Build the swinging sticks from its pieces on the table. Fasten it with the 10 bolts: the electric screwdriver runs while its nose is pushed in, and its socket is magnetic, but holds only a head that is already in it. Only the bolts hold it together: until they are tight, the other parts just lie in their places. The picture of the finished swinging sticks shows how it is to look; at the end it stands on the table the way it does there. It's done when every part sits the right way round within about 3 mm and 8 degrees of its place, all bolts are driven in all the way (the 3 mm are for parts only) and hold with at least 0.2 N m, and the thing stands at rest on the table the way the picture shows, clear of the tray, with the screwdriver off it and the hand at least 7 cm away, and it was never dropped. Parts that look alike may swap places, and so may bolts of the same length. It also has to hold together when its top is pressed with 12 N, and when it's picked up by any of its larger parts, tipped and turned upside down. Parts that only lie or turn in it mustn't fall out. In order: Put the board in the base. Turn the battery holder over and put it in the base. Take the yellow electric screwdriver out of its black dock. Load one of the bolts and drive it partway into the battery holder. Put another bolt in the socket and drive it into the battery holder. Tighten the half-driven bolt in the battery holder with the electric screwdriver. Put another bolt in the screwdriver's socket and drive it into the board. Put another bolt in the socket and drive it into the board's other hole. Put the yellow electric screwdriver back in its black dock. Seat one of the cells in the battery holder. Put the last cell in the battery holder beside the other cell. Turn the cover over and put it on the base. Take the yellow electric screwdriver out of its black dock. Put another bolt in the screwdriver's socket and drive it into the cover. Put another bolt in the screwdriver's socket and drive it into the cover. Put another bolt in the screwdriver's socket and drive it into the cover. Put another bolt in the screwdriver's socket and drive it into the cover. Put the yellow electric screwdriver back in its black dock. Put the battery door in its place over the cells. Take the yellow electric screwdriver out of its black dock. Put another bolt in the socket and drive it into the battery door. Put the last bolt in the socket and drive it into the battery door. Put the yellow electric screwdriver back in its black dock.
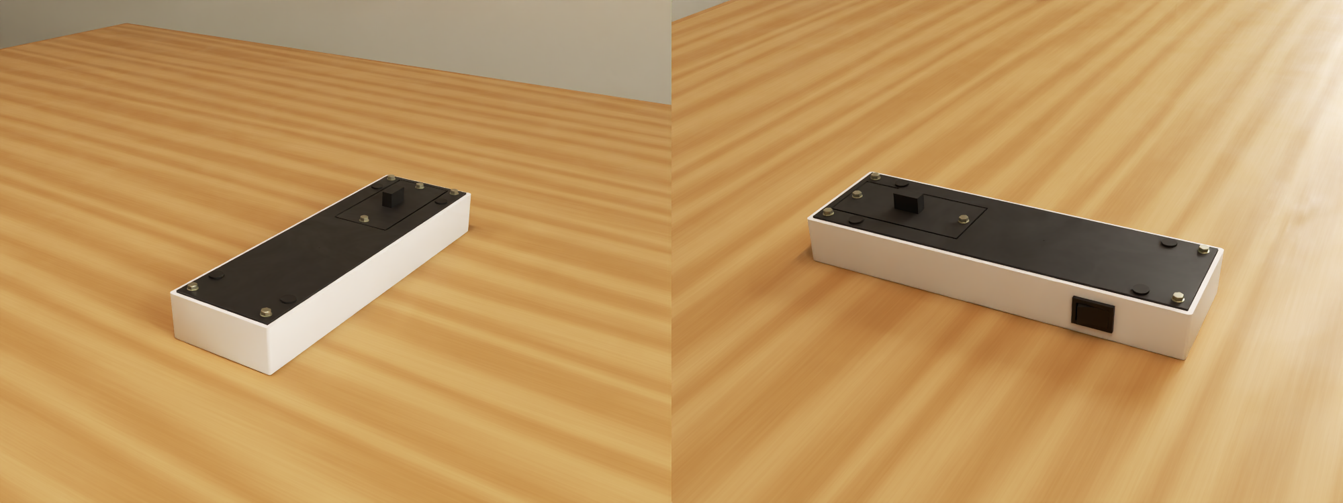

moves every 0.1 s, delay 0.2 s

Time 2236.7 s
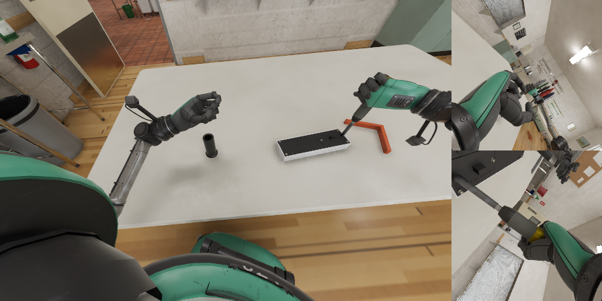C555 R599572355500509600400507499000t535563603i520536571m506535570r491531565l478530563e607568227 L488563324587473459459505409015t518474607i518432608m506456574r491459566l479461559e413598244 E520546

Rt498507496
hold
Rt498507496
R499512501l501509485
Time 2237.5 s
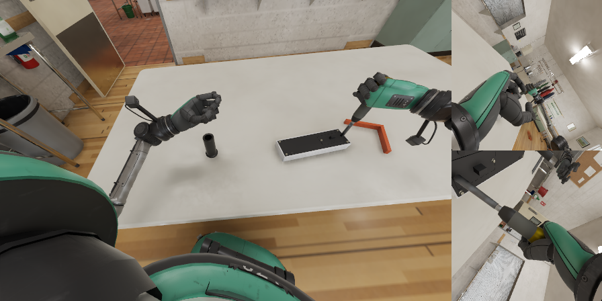C555 R599573355500510600400507499000t535564603i519536571m505535570r491531565l479530563e607568228 L488563324587473459459505409015t518474607i518432608m506456574r491459566l479461559e413598244 E520546

hold
R499513501
Rt497508495
hold
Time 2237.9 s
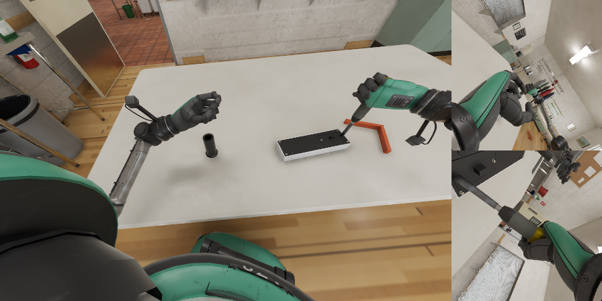C555 R599573355500510600400507499000t535565602i520536571m505535570r491531565l479530563e607568228 L488563324587473459459506409015t518474607i518432608m506456574r491459566l479461559e413598244 E520546

hold
Rt498509495m500510484
hold
Ri502508484
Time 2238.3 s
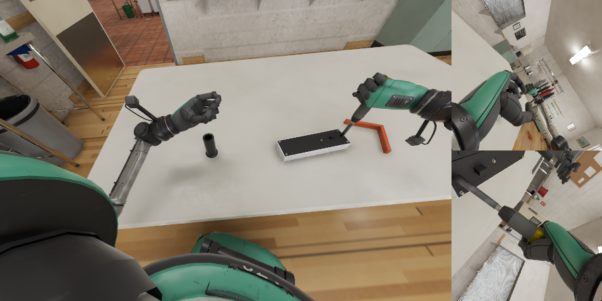C555 R599573355500510599400507499000t534565602i520536571m505535570r491531565l479530563e607568228 L488563324587473459459506409015t518474607i518432608m506456574r491459566l479461559e413598244 E520546

hold
Rt497509494
hold
Rt497509493
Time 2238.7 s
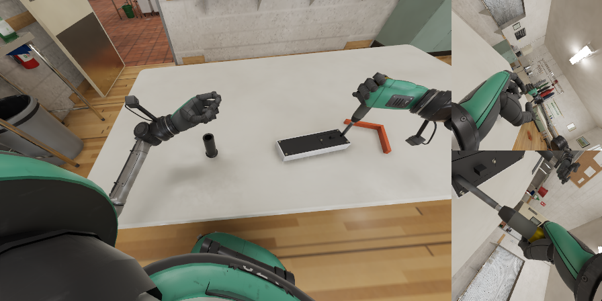C555 R599573355500510599400507499000t535565603i520536571m505535570r491531565l479530563e607568228 L488563324587473459459506409015t518474607i518432608m506456574r491459566l479461559e413598244 E520546

Rm501510485
Rt498510493l499509484
hold
hold
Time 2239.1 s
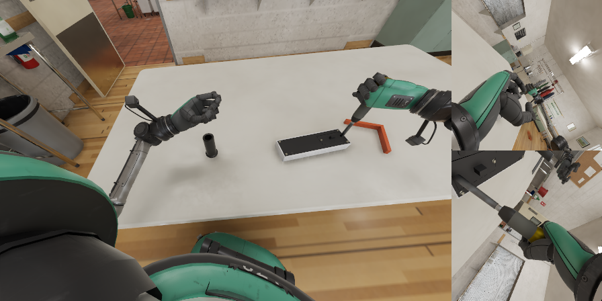C555 R599573355500510599400507499000t534565602i520536571m506535570r491531565l479530563e607568228 L488563324587473459459506409015t518474607i518432608m506456574r491459566l479461559e413598244 E520546

hold
Rt497509494
Rm500510484
hold
hold
hold
hold
Rl500509484
Ri503507484m499510484
hold
hold
Rt498504498
Rt499501499
Rt499501500
Rt499502499r498513488
Ri502508484
Rm500510485
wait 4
Ri501508484
hold
hold
hold
Rt498504498
hold
Rt498505497
Rt498506497r499513488
Rm501510485
Rt498506496
hold
Rt498507496
Rt498507496
Rm500510485
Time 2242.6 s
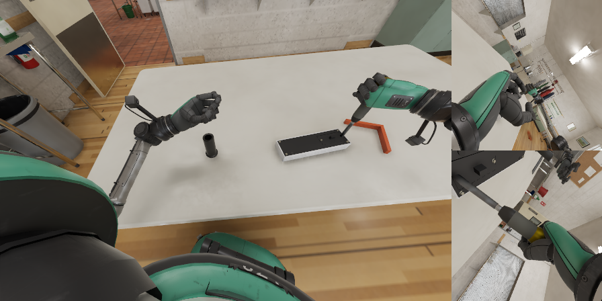C555 R599573355500510599400507499000t535564603i520536571m506535570r491531565l478530563e607568228 L488563324587473459459506409015t518474607i518432608m506456574r491459566l479461559e413598244 E520546

hold
Rt498507496
Ri502508484l501509484
Rt497508495
R499512500
R499511500l500509484
R500509500
R500508499t498509495m499510485
R500506499
R500504498t499503498
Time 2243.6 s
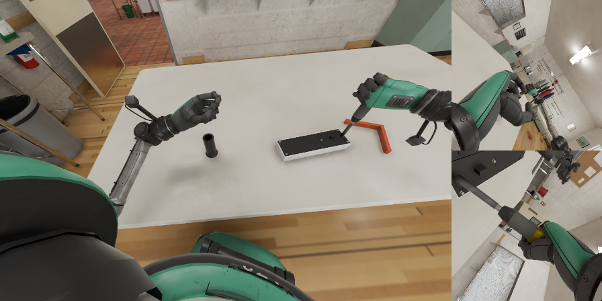C555 R599573355500510600400507499000t535564602i520536571m506535570r491531565l479530563e607568227 L488563324587473459459505409015t518474607i518432608m506456574r491459566l479461559e413598244 E520546

R500502498
R501501498
R500500498
R498500498501501498500t499502499
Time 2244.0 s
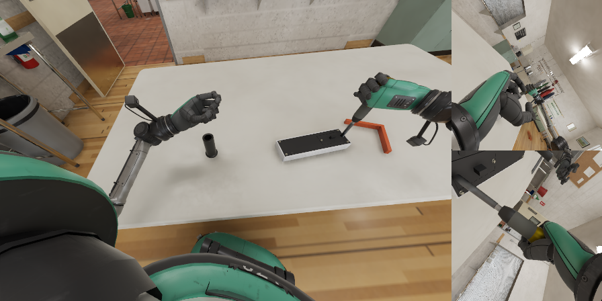C555 R598572354500509600400507499000t535563603i520536571m505535570r491531565l479530563e607568226 L488563324587473459459505409015t518474607i518432608m506456574r491459566l479461559e413598243 E520546

R494501497502500495500
R489501496502500493500e504498492
R487502496502500491500m500510485
R485503497502500490500l499509485
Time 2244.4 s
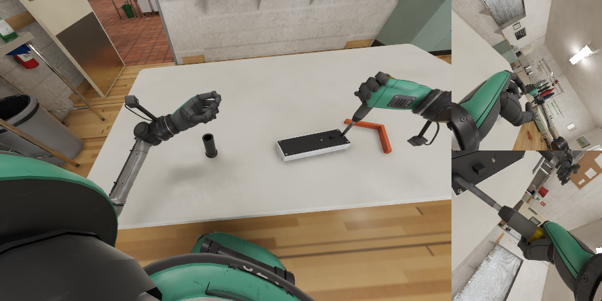C555 R597571353500507600400510499000t536563603i520536571m505535570r491531565l479530563e607568225 L488563324587473459459505409015t518474607i518432608m506456574r491459566l479461559e412598243 E520546

R485503497502500489500
R485504497502500489500r498513489
R485504496502500489500
R486505496502500489500
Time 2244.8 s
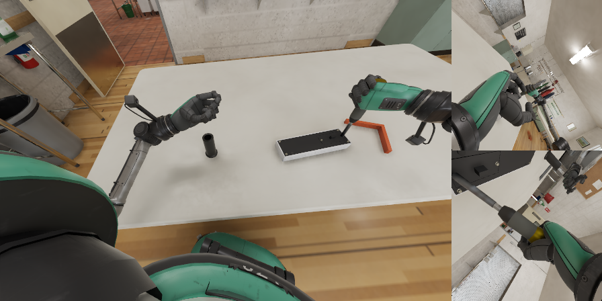C555 R592571352501504600403523500000t536563603i520536571m505535570r491531565l478530563e609567222 L488563324587473459459505409015t518474607i518432608m506456574r491459566l479461559e412597243 E520546

R486505497502500490500
R488505497502500491500
R491504498501500493500l500509485
hold
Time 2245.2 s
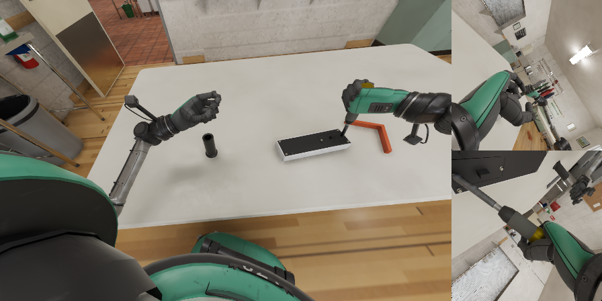C555 R586572351501501600407537501000t536563603i520536571m505535570r491531565l478530563e611565220 L488563324587473459459505409015t518474607i518432608m506456574r491459566l479461559e413597243 E520546

R499502499
R501500499
hold
R501499499500500500500i501508484
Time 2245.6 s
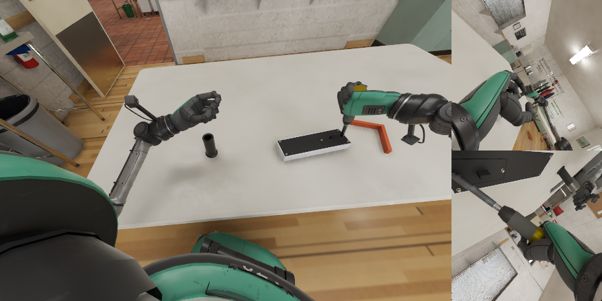C555 R583573351501500600409542501000t536563603i520536571m505535570r491531565l478530563e611564220 L488563324587473459459505409015t518474607i518432608m506456574r491459566l479461559e413598243 E520546

R501496499
R501492500
R500482500r499513488
R500474499t498504498
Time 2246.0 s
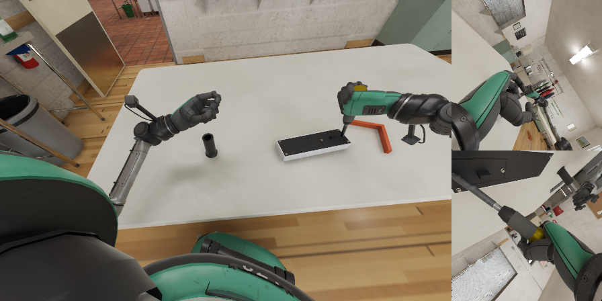C555 R583572350501500600409542501000t536563603i520536571m505535570r491531565l478530563e611564219 L488563324587473459459505409015t518474607i518432608m506456574r491459566l479461559e412597243 E520546

R500473499
R500478500t498505497
R499487500
Rt498505497
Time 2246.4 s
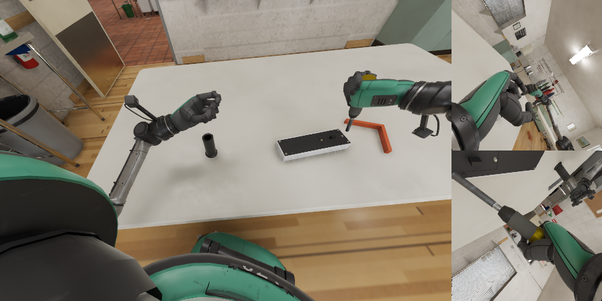C555 R588567353502500600409542502000t535563603i520536571m505535570r491531565l478530563e617562222 L493565327587473458458505409015t518474607i518432608m506456574r491459566l479461559e417600247 E520546

Rt498506497
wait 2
R500499500t497506496
hold
Rt497507496
Rr498513488
hold
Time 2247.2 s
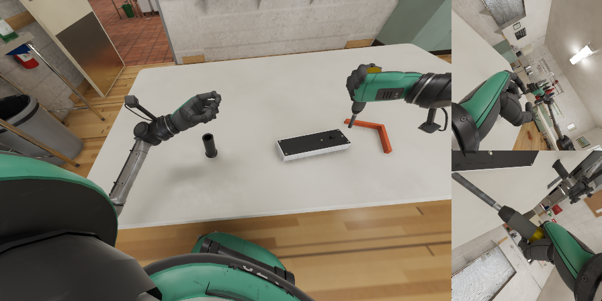C555 R588563353502499600409542502000t534564602i519536571m505535570r491531565l478530563e618561223 L493565327587473458458505409015t518474607i518432608m506456574r491459566l479461559e417600247 E520546

Rt498507496
Rt497507495
Rt497508495
hold
hold
Rt498508495
Ri502508484
hold
hold
Rt498504497
Rt499502499
Rt499501499r498513489
hold
Rt499502499
hold
hold
hold
hold
hold
Rl500510486
hold
hold
hold
hold
hold
hold
Rr499513488l500509485
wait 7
Rl499509485
hold
Ri501508485
hold
hold
Rt499503498
Rt498504498
hold
Rt498505498
hold
Rt498505497r498512488l500509485
Rt498506497
hold
Rt498506496
hold
Rt497507496
hold
Rt497507496i501508484
hold
hold
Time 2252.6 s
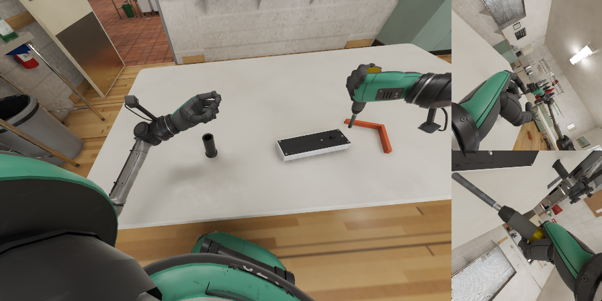C555 R588563353502499600409542502000t535565602i520536571m505535570r491531565l478530563e617561223 L493565327587473458458505409015t518474607i518432608m506456574r491459566l479461559e417600247 E520546

Rt498507495
Ri502508484
Rt498508495
hold
hold
hold
Rt497508495
hold
Rt497508494
hold
hold
hold
Rt498508495
hold
hold
hold
hold
hold
Rr499513489
hold
hold
hold
hold
Rt497509495
hold
hold
hold
Ri502507484
Rt498509494
Rt498508494
Rt499503498r498512488
Rt499501499
hold
Rt499502499
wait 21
Ri501508483
Rr499513488
hold
hold
Rt498504498
hold
Ri501508484
Rt498505497
hold
Rt497506497
hold
Rt497506497
Rt498506496
hold
Rt498507496r498513489
hold
Rt498507496
hold
Rt497507495i502508484
hold
Rt497508495
Rt499504498
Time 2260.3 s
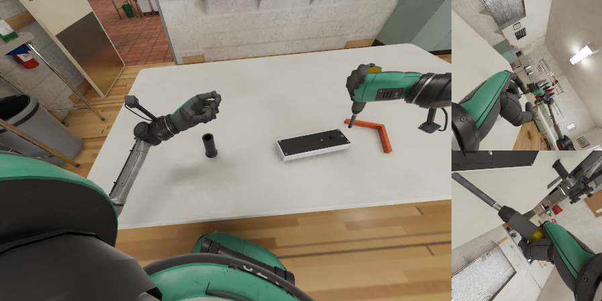C555 R588563353502499600409542502000t535564603i520536571m505535570r491531565l478530563e617561223 L493565327587473458458505409015t518474607i518432608m506456574r491459566l479461559e417600247 E520546

Rt500502499
Rt500501499
Rt499502499
hold
Rt498504498
hold
Rt497505497r499512488
hold
Rt498504498
Rt499503499
Rt499502499
hold
hold
hold
hold
Rm500510484
hold
Rr498513488
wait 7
Ri501508484
hold
hold
Rt499503498
Rt498504498
hold
Rt498505498
hold
Rt498505497
Rt498506497
Rt498506496
Rt498506496m499510485
hold
Rt497507496l500509484
hold
Rr499513489
Ri502508484m500510485
hold
Rt498507495
Rt499503498
Rt499502499l500509485
Rt499501499
Rt499502499r498513488
hold
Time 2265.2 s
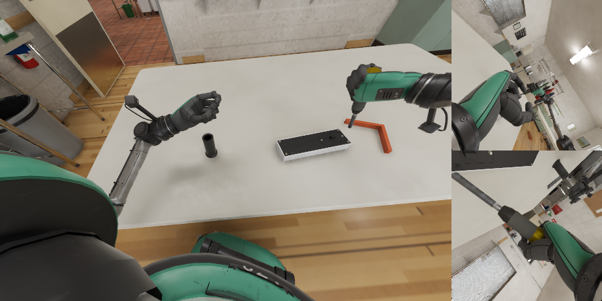C555 R588563353502499600409542502000t535563603i520536571m505535570r491531565l479530563e618561223 L493565327587473458458505409015t518474607i518432608m506456574r491459566l479461559e417600247 E520546

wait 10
Ri501508484
hold
Rl499509485
hold
Rt498504498
hold
Rt498505498
Rl500509485
Rt498505497
Rt498506497
Rt498506496
hold
Rt497506496
hold
Rt497507496
hold
hold
hold
hold
Rt498507495
Rt498508495
Ri502508484
hold
hold
Rt497508495
hold
Rt498506496
Rt499502499
Rt499501499
Rt499502499
hold
Rt499503499
hold
hold
hold
Rt498504498l500510486
Rt498504497r498513489
hold
Rt499503498
hold
hold
hold
Rt498503499
Rt498504499
R496498499499499500500t498504498 L499499502501500501500
R490496498499497501500t498504498 L496498505503501503500
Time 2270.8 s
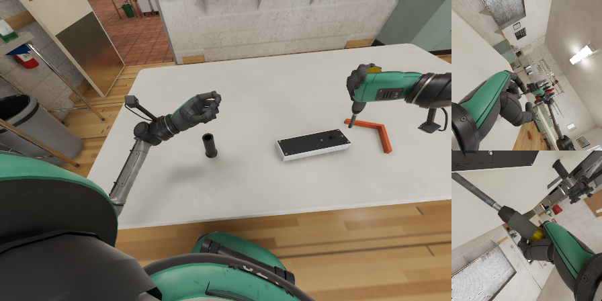C555 R588563353502499600409542502000t536563603i520536571m505535570r491531565l479530563e617561223 L493565327587473458458505409015t518474607i518432608m506456574r491459566l479461559e417600247 E520546

R480492496499495503500t499503498l499509485 L492496512505502506500
R469489495499493505500 L488493519508503510500
R462487494498491506500r499513488 L485490524511503512500
R459488493497490507500 L482490525512503513500
